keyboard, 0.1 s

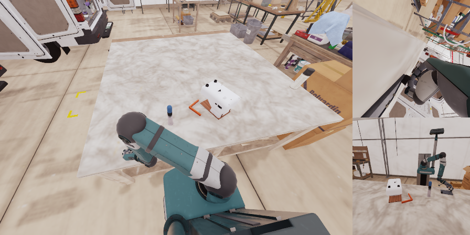R -327 772 314, -43 36 83, -87 9 -48, 0, tips 19 41 106, 19 53 107, 7 45 63. Base. Camera 800, 0 80 59, 100 0 0

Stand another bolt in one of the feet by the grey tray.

-
